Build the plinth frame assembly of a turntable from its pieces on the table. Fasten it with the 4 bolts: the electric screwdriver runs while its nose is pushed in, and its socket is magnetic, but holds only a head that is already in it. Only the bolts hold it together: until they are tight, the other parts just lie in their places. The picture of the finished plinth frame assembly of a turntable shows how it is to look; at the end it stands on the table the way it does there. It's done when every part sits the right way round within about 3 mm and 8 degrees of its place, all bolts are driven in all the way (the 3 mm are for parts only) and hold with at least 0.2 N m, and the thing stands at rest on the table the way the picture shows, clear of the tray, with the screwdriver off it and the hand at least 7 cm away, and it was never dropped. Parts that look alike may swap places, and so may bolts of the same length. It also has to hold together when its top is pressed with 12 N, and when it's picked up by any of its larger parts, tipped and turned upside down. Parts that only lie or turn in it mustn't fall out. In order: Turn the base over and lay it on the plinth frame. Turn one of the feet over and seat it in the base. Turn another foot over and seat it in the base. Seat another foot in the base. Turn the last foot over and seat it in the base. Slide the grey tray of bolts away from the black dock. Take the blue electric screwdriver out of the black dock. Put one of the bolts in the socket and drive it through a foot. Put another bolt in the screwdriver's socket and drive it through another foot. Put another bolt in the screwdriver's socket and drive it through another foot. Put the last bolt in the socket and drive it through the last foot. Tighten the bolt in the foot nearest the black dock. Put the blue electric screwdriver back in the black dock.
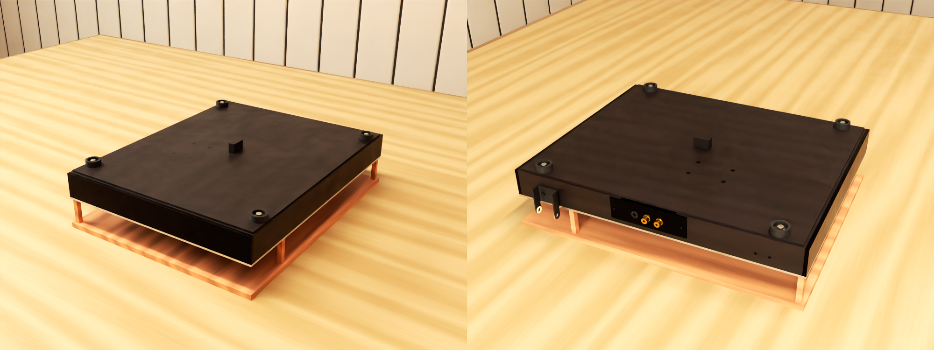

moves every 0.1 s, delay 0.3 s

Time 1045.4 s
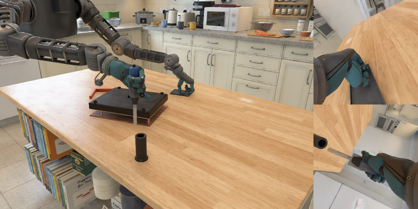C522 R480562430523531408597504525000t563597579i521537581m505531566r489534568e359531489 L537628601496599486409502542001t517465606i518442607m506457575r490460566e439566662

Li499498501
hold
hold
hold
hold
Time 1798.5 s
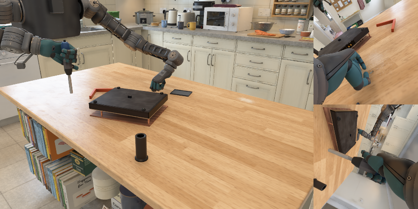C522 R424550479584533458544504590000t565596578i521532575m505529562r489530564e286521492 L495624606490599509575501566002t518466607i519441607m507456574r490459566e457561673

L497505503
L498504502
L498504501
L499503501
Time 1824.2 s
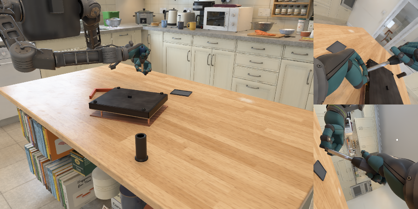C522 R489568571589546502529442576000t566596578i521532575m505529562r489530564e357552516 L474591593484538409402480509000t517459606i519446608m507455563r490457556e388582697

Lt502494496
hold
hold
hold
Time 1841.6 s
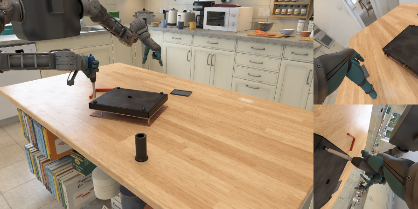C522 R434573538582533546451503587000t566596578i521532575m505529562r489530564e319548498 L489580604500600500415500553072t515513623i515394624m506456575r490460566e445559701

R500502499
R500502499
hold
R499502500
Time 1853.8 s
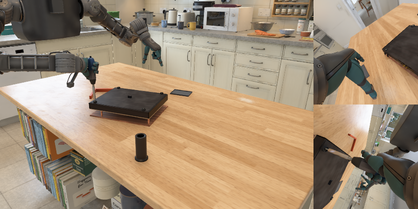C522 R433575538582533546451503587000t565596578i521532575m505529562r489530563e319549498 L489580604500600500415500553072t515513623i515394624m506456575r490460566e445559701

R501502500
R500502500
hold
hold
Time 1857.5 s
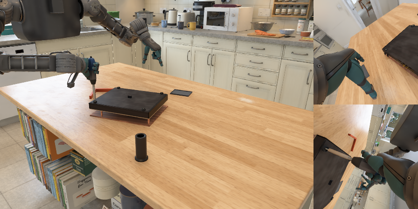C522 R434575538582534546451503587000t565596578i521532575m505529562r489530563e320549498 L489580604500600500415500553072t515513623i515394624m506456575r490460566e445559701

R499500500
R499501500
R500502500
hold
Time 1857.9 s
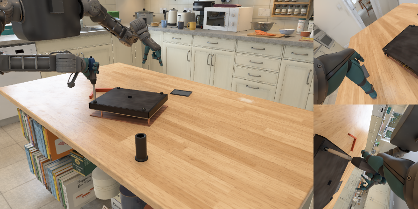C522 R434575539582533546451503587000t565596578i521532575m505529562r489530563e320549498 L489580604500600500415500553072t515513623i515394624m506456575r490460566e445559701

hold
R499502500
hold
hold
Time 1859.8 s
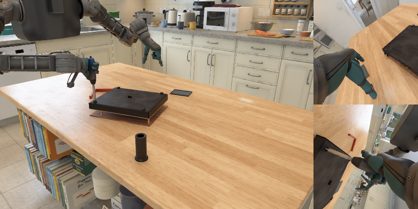C522 R434575538582533546451503587000t565596578i521532575m505529562r489530563e319549498 L489580604500600500415500553072t515513623i515394624m506456575r490460566e445559701

hold
R500503499
hold
hold
hold
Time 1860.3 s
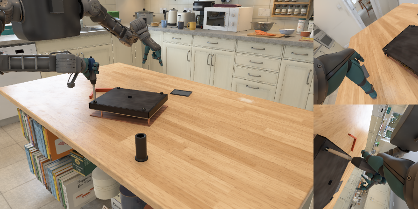C522 R434575538582533546451503587000t565596578i521532575m505529562r489530563e320549498 L489580604500600500415500553072t515513623i515394624m506456575r490460566e445559701

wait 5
R499500500
R499498500
hold
R500498498
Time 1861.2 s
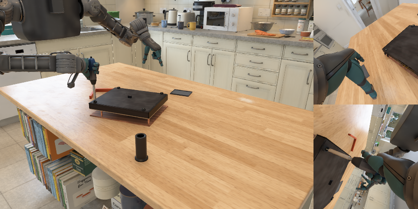C522 R434575538582534546451502587000t565597578i521532575m505529562r489530563e320549498 L489580604500600500415500553072t515513623i515394624m506456575r490460566e445559701

R500499498
R500499498
R499500499
hold
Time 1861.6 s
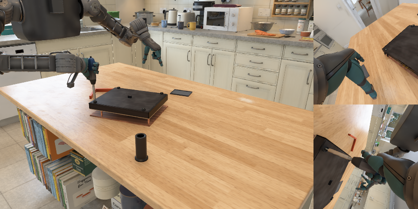C522 R434575538582533546451503587000t565596578i521532575m505529562r489530563e320549498 L489580604500600500415500553072t515513623i515394624m506456575r490460566e445559701

R500501500
R500501500
R499502500
R499503500
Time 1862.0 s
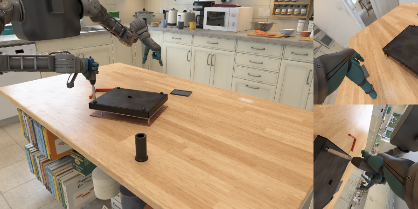C522 R434575537582533546451503587000t565596578i521532575m505529562r489530563e319549498 L489580604500600500415500553072t515513623i515394624m506456575r490460566e445559701

hold
hold
hold
hold
hold
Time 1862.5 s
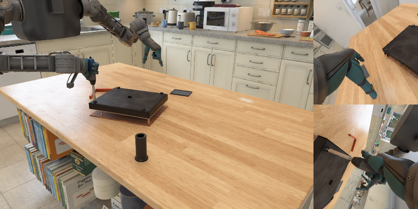C522 R433575537582533546451503587000t565596578i521532575m505529562r489530563e319549498 L489580604500600500415500553072t515513623i515394624m506456575r490460566e445559701

hold
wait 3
R499501499
R499499499
R499498500
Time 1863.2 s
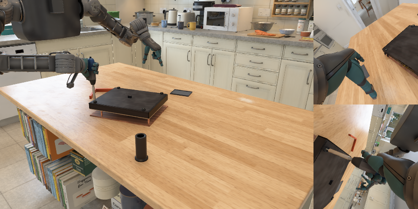C522 R433575537582534546451503587000t565596578i521532575m505529562r489530563e319549498 L489580604500600500415500553072t515513623i515394624m506456575r490460566e445559701

hold
R499498501
hold
R499500500
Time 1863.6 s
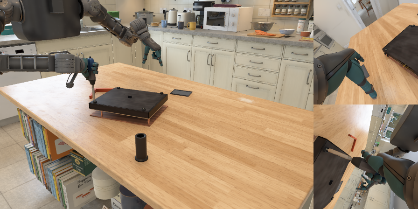C522 R433575537582534546451503587000t565596578i521532575m505529562r489530563e319549498 L489580604500600500415500553072t515513623i515394624m506456575r490460566e445559701

hold
R500501500
R500501500
R500501501
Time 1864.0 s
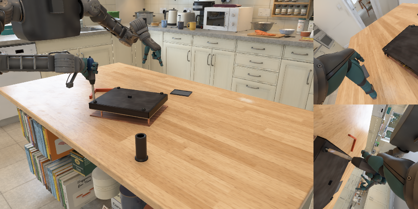C522 R433575538582533546451503587000t565596578i521532575m505529562r489530563e319549498 L489580604500600500415500553072t515513623i515394624m506456575r490460566e445559701

R500502501
hold
hold
hold
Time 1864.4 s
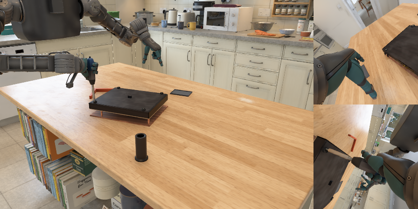C522 R433575538582533546451503587000t565596578i521532575m505529562r489530563e319549498 L489580604500600500415500553072t515513623i515394624m506456575r490460566e445559701

hold
hold
hold
hold
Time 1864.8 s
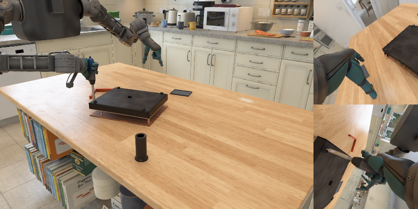C522 R433575538582534546451503587000t565596578i521532575m505529562r489530563e319549498 L489580604500600500415500553072t515513623i515394624m506456575r490460566e445559701

hold
R499501500
R499499500
R500498500
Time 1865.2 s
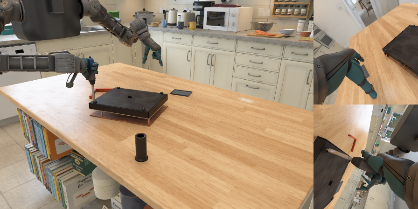C522 R433575538582534546451503587000t565596578i521532575m505529562r489530563e319549498 L489580604500600500415500553072t515513623i515394624m506456575r490460566e445559701

hold
R502498499
R503498499
hold
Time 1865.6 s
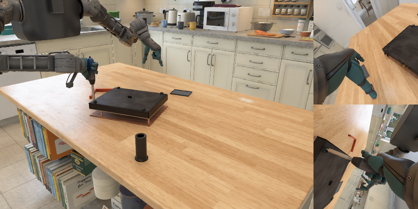C522 R433575538582534546451503587000t565596578i521532575m505529562r489530563e319549498 L489580604500600500415500553072t515513623i515394624m506456575r490460566e445559701

R502500500
hold
R501501499
R500501499
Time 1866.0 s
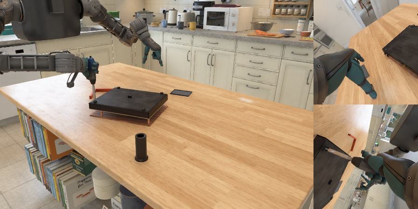C522 R434574538582533546451503587000t565596578i521532575m505529562r489530563e319549498 L489580604500600500415500553072t515513623i515394624m506456575r490460566e445559701

R500502499
hold
hold
R499502500
hold
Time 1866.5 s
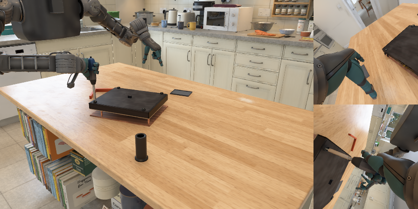C522 R434575537582533546451503587000t565596578i521532575m505529562r489530563e320549498 L489580604500600500415500553072t515513623i515394624m506456575r490460566e445559701

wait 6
R499500499
R499499500
R499498501
R500498502
R501498502
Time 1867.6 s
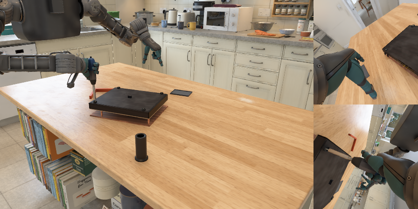C522 R434575537582533546451503587000t565596578i521532575m505529562r489530563e320549498 L489580604500600500415500553072t515513623i515394624m506456575r490460566e445559701

hold
R500500501
hold
R500501500
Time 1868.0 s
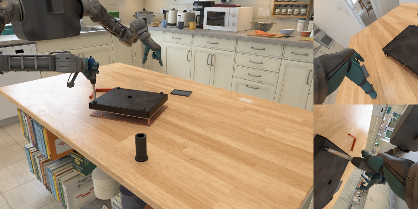C522 R434574538582533546451503587000t565596578i521532575m505529562r489530563e320549498 L489580604500600500415500553072t515513623i515394624m506456575r490460566e445559701

R500502500
R500502500
R500502500
hold
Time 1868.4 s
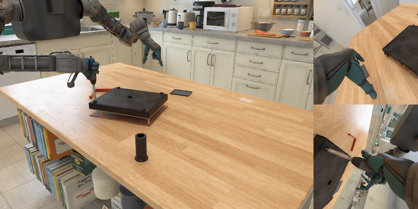C522 R434575538582533546451503587000t565596578i521532575m505529562r489530563e320549498 L489580604500600500415500553072t515513623i515394624m506456575r490460566e445559701

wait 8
R499499500
R499498500
R498498500
R498498499
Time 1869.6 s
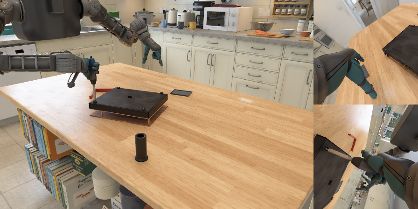C522 R434575538582534546451503587000t565596578i521532575m505529562r489530563e320549498 L489580604500600500415500553072t515513623i515394624m506456575r490460566e445559701

hold
R499499498
R499499498
hold
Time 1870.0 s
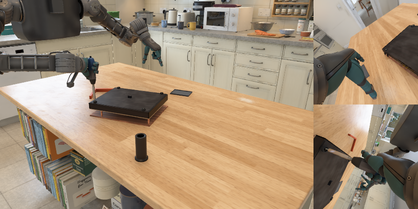C522 R433575538582533546451503587000t565596578i521532575m505529562r489530563e319549498 L489580604500600500415500553072t515513623i515394624m506456575r490460566e445559701

hold
R500500500
R500501500
R500502500
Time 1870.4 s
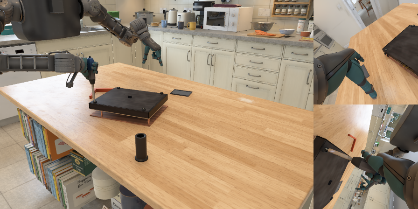C522 R433574538582533546451503587000t565596578i521532575m505529562r489530563e319549498 L489580604500600500415500553072t515513623i515394624m506456575r490460566e445559701

R500502500
R500502500
hold
R500502500
hold
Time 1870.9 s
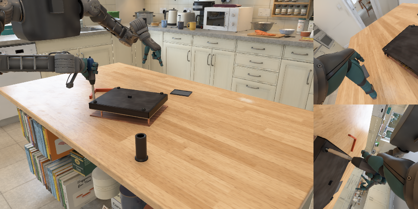C522 R433575538582533546451503587000t565596578i521532575m505529562r489530563e319549498 L489580604500600500415500553072t515513623i515394624m506456575r490460566e445559701

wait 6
R499499500
R499498500
R499498500
R500498501
R501499502
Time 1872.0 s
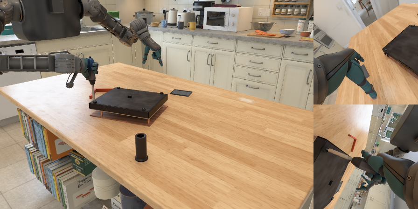C522 R433575538582534546451503587000t565596578i521532575m505529562r489530563e319549498 L489580604500600500415500553072t515513623i515394624m506456575r490460566e445559701

R500499502
R500500502
hold
R501501500
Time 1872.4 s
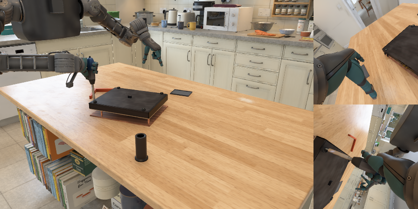C522 R433575538582533546451503587000t565596578i521532575m505529562r489530563e319549498 L489580604500600500415500553072t515513623i515394624m506456575r490460566e445559701

hold
R500501500
R500501500
hold
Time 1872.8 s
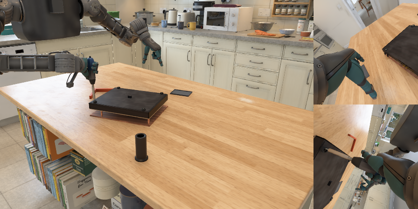C522 R433575538583533546451503587000t565596578i521532575m505529562r489530563e319549498 L489580604500600500415500553072t515513623i515394624m506456575r490460566e445559701

hold
hold
hold
R500501500
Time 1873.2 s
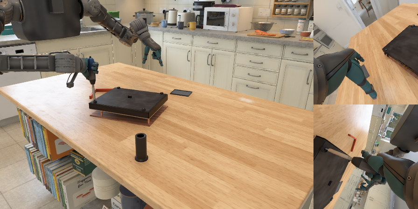C522 R433575538582533546451503587000t565596578i521532575m505529562r489530563e319549498 L489580604500600500415500553072t515513623i515394624m506456575r490460566e445559701

hold
hold
hold
hold
R499499500
